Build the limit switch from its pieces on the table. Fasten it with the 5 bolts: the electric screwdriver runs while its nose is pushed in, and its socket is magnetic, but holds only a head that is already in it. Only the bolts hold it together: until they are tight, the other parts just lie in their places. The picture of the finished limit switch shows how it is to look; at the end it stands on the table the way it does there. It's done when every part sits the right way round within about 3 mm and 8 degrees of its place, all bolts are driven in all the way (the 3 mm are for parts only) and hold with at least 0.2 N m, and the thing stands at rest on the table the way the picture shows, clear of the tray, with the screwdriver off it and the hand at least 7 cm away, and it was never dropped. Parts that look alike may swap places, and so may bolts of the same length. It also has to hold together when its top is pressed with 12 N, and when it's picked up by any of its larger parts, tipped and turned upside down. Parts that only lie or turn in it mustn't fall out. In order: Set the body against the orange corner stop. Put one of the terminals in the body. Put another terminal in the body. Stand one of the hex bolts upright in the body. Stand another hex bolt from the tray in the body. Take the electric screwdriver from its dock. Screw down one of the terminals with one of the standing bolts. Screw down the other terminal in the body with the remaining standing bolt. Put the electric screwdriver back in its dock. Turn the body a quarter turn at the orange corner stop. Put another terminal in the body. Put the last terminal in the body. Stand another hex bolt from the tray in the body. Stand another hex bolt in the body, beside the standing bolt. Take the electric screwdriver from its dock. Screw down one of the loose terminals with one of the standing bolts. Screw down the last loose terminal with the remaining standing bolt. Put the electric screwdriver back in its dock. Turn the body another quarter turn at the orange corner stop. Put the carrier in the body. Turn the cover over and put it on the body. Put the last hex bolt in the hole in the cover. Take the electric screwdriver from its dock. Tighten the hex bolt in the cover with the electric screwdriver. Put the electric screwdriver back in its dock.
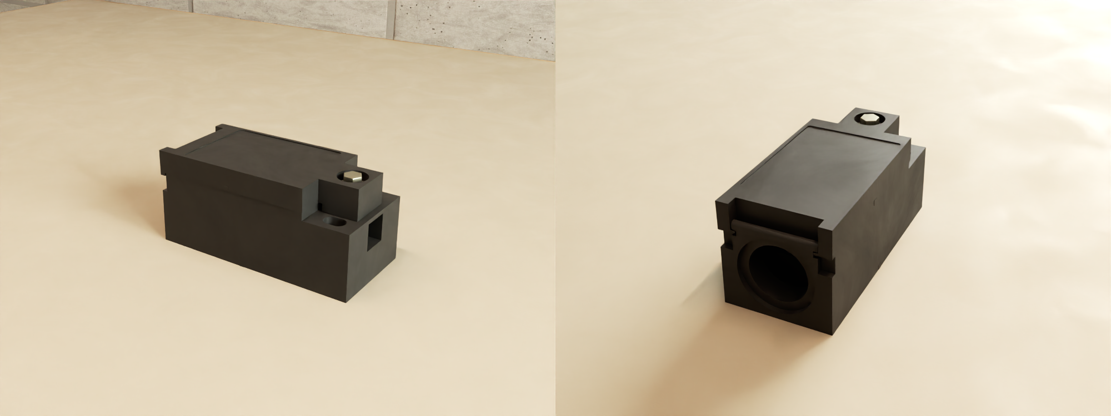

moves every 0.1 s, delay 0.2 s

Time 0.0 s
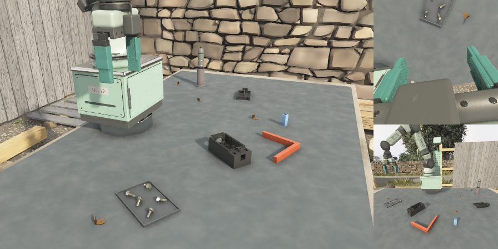C524 R466545417500600500460500408094e451440482

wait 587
R500500500500500500488
R503501502500501500500
R508502505500502500500
R517505511500505500500
R526509517500508500500
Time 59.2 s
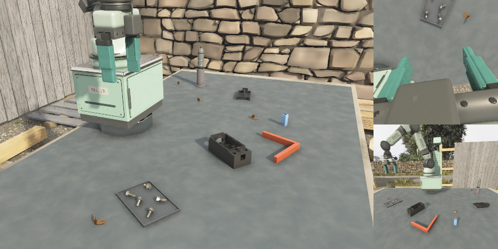C524 R467545418500600500459500409082e451440482

R533514522500510500500
R537518524500510500500
R538521524500511500500
R538523525500511500500
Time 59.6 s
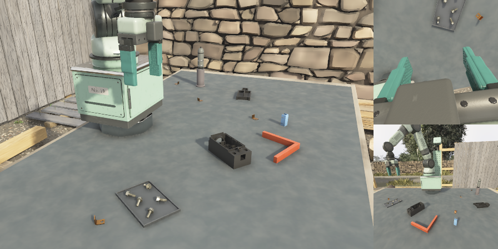C524 R479550425500600500449500414082e455440484

R537525525500511499500
R536526525500510499500
R536527524500510500500
R537528524500511500500
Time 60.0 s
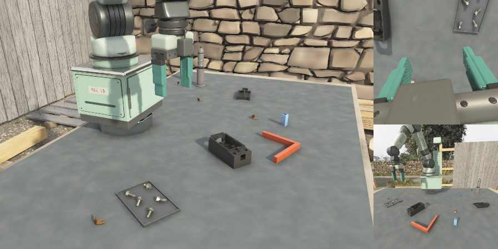C524 R495560436500600500435500424082e463442483

R535528522500510499500
R535528521500510499500
R536530522500510500500
R535530522500510500500
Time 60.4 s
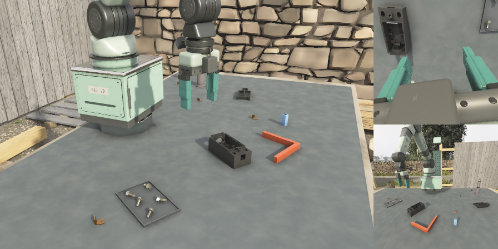C524 R509570445500600500426500433082e476447481

R533531521500509499500
R531533520500509499500
R526532517500508500500
R519528512500506500500
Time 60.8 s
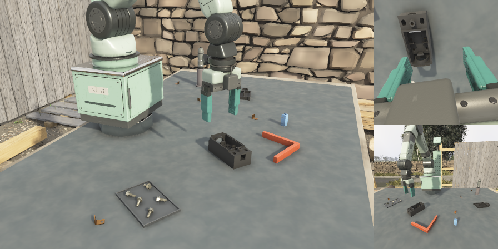C524 R524584454500600500417500445082e492456482

R511523507
R505518503
R502512501
hold
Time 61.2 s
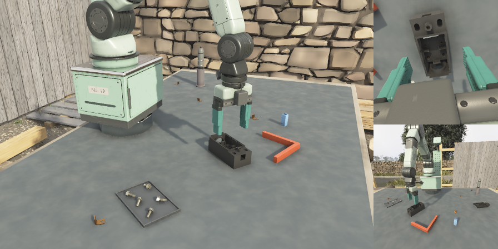C524 R533597459499600500412500453082e503465482

hold
hold
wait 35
R499504501
R499510503
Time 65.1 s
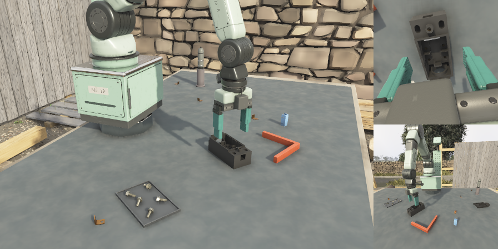C524 R533599459500600500412500452082e505467481

R500516504500501500500
R500521504
R500521504
R500517502
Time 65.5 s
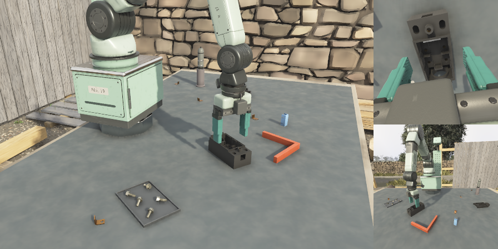C524 R533604461500600500412500453082e507470480

R500513501
R500511500
R500507500
R500504500
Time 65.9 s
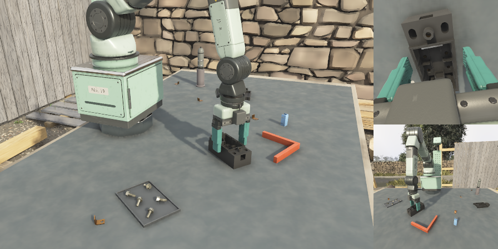C524 R533611461500600500412500453082e510476478

hold
hold
R500500500500500500460
R500500500500500500460
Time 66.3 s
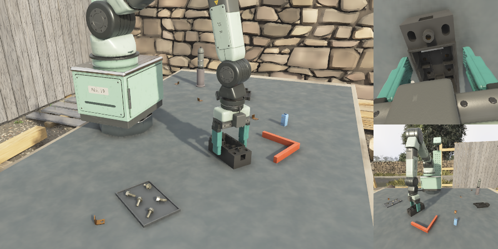C524 R533613461500600500412500453082e511477478

R500500500500500500460
R500500500500500500460
R500500500500500500490
R500500500500500500490
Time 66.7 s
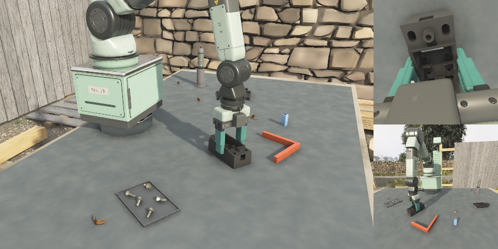C524 R533613461500600500412500453060e511477478

R500500500500500500490
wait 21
R500497500
R500492500
R502488500500503500500
R506484501500508500500
R512485502500515500500
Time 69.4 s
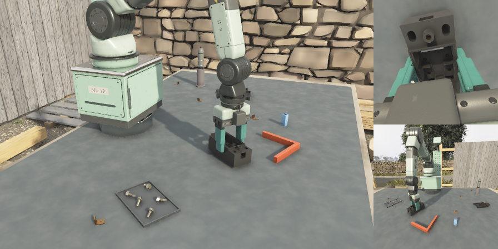C524 R533611461500600500411500454060e510476478

R519490504500522500500
R524494505500528499500
R526498505500531499500
R526500505500532500500
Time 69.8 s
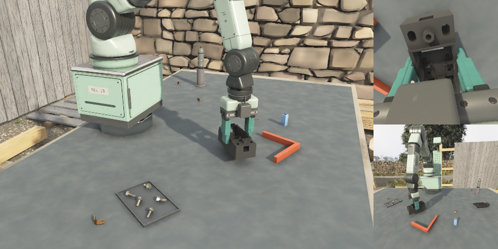C524 R538606462500600500404500473060e511473484

R527502506500532500500
R527503505500532499500
R526505505500532499500
R524506505500530500500
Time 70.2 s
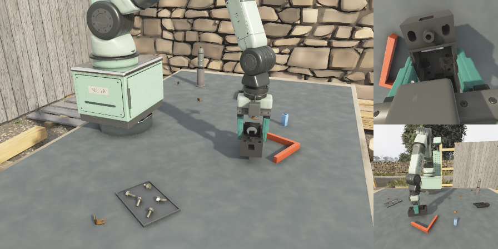C524 R551606465500600500404500527060e518478493

R523507504500527500500
R519507503500522500500
R512505503500515500500
R506503502500508499500
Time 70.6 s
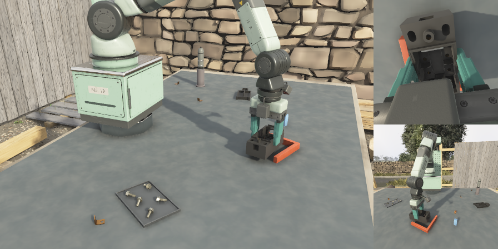C524 R562609466500600500424500565060e524485501

R503501501500503499500
R500500500500501500500
hold
hold
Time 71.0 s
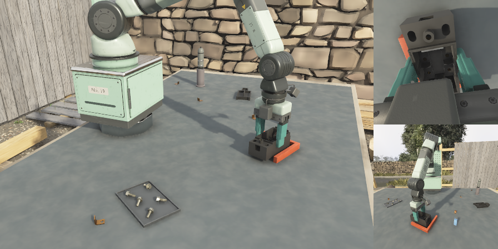C524 R564610467501600500431501572060e526489503

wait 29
R501500500
R504502501
R507503502
R509504502501500501500
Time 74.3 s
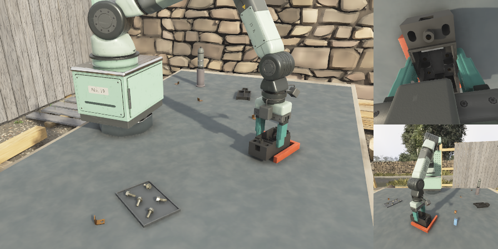C524 R564610467501600500431501573060e526489503

R509504502
R507502501
R505501501
R506501501
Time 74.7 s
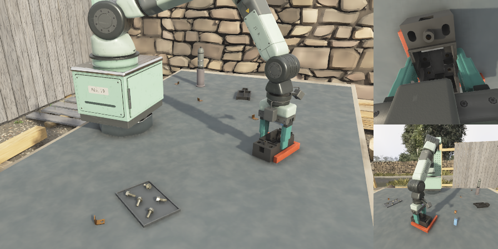C524 R568612468499600501432499573060e527492504

hold
R505500503
R505501503500500499518
hold
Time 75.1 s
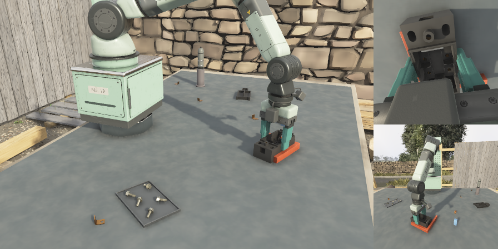C524 R568613467498600500432499573060e528494504

hold
hold
hold
hold
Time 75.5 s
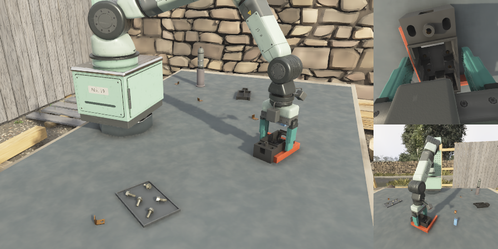C524 R569613468499600501431499573078e528494504

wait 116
R500496500
R500490500
R500484500500499499500
R500480501500498500500
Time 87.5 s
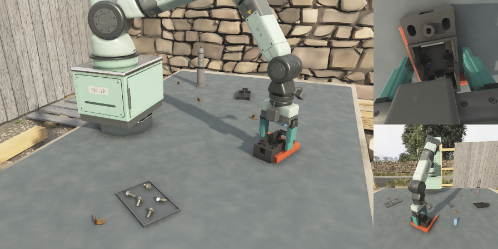C524 R569612468499600501432499573078e528494504

R500479506500493500500
R501483513500485500460
R500487519500476500460
R499489524500470500460
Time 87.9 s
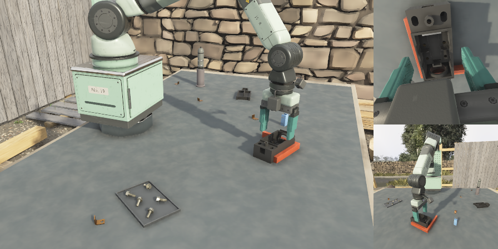C524 R569603470500600500426500567078e526487506

R499490526500467500460
R499493527500466500460
R499495526500466500473
R500496526500466500500
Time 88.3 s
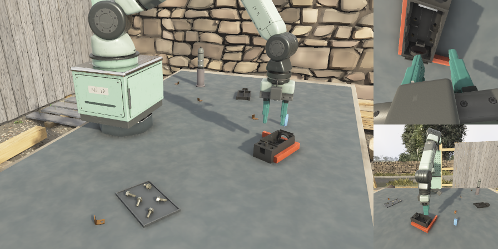C524 R569599479500600500406500534041e523481509

R499497527500466501500
R500497527500467501500
R500497527500466500500
R499498526500466500500
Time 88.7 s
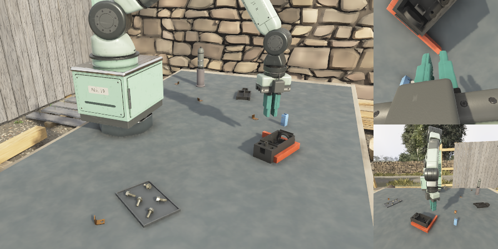C524 R569597492499600500403499477014e521477511

R499499526500466500500
R499499528500465500500
R499500527500466500500
R499501528501466500500
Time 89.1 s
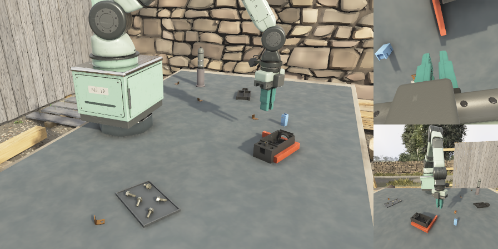C524 R568597503500600500426500432014e519474513

R500501527500467500500
R500501528500466500500
R500501527500467500500
R499502526500466500500
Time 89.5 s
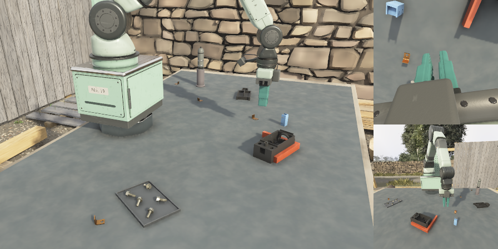C524 R568597515500600500470500405014e519473516

R499504527500465500500
R499505526500467500500
R499506527500467500500
R499508527500467500500
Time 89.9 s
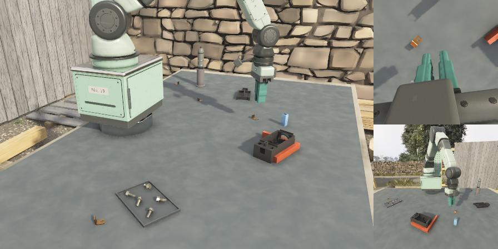C524 R568598526500600500520500402014e519474518

R500511523500471500500
R500514517500478500500
R499515510500487500500
R500514505500494500500
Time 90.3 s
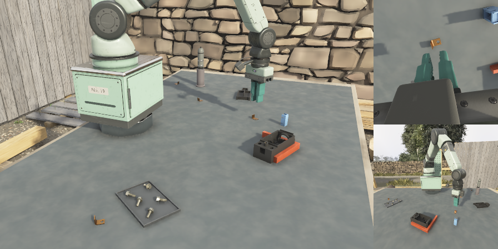C524 R568602536500600499561500421014e521478520

R500510502
R500504500
hold
hold
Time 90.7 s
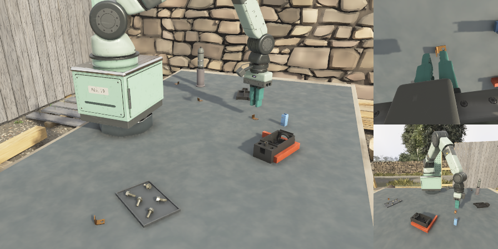C524 R568607539500600499568500426014e524482521

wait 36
R500502500
R500506500
R500510500499501499500
R500516500499501498500
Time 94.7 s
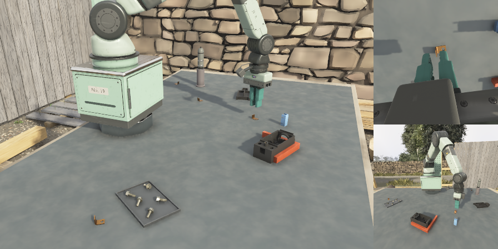C524 R567607538500600499567500426014e524482521

R500519500499501498500
R500516500499501498500
R500509501
R499505500
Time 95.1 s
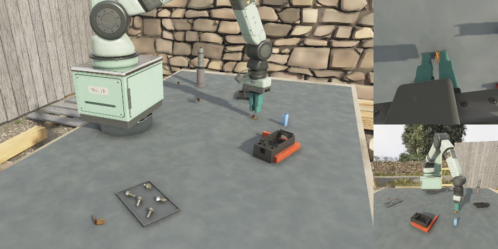C524 R567614538502600498566497425014e526486524

hold
R500501500
R500500500500500500486
hold
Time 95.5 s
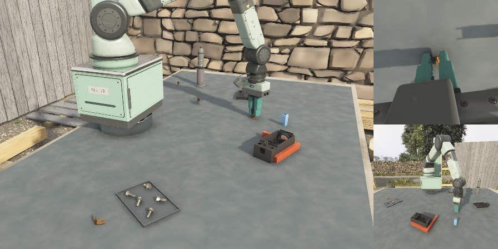C524 R567616539503600498566496425014e526488525

hold
hold
hold
hold
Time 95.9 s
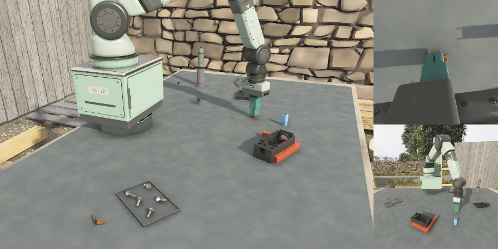C524 R567616538503600498566496425001e526488525

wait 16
R500497500
R501491500
R501486497500498500500
R501482490500494501500
R501479481500488501500
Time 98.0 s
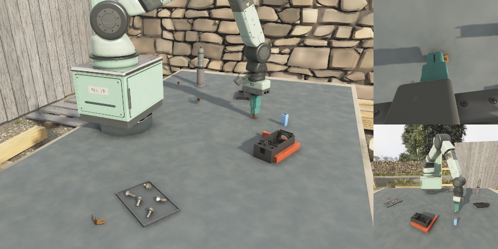C524 R568614538503600498566496425000e526487525

R501480472500481501500
R501481464500476501500
R502484461500474501500
R502487461499474501500
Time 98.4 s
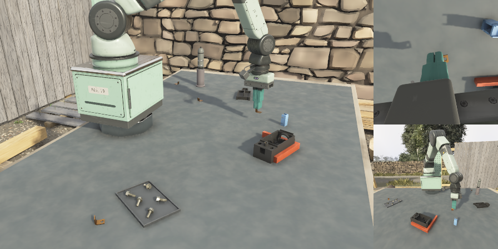C524 R568605529502600498581497442000e523481516

R502489460499474501500
R502490458500473501500
R502492459500473501500
R502493459500473501500
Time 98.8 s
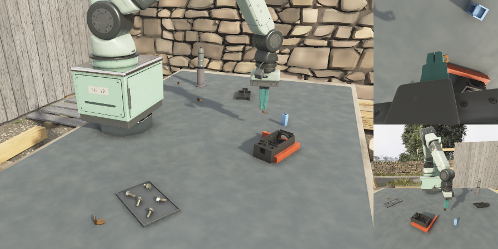C524 R569600511502600498597498478000e519478500

R502494458500472501500
R502496458500473501500
R503497458500473501500
R503499456500472501500
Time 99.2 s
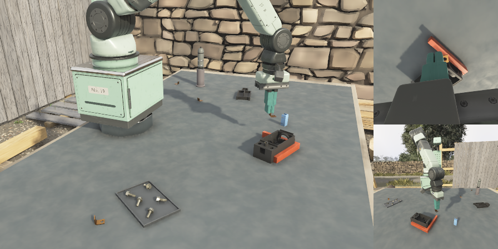C524 R569597496501600499599500513000e515479483

R503502457500472500500
R504506462500475500500
R504511469500480500500
R503514479500487500500
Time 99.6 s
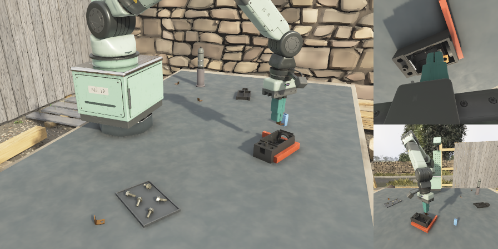C524 R571597475500600499583500556000e510484469

R502515490500494500500
R501512497
R500507500
hold
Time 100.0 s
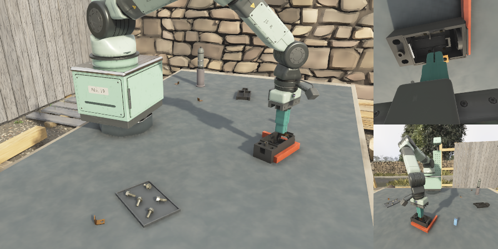C524 R572603468499600500573501569000e509492463

hold
hold
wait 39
R500502500500499500500
R500504501
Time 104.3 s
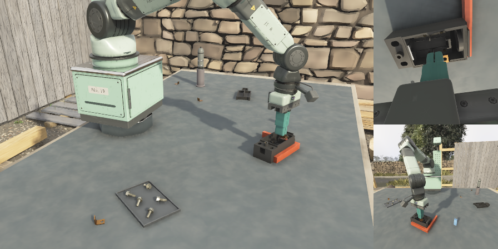C524 R572604468500600500573501568000e510493463

R500506501
R500506501
R500506500
R500506500
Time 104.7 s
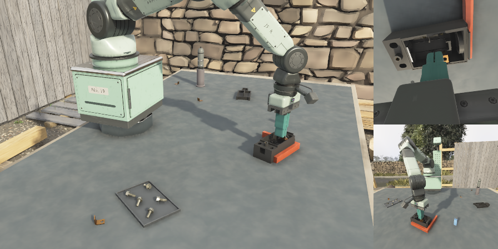C524 R572606468500600500572501569000e510494463

R500506500
R500505500
R500505499
R501505499
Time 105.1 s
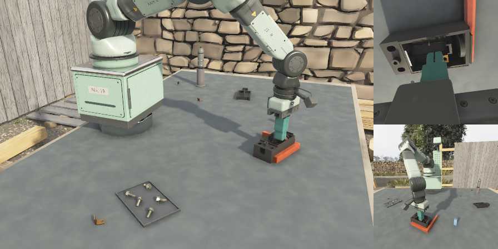C524 R572608468500600500572501569000e511496463

R501504499
R501503499
R501503499
R501503500
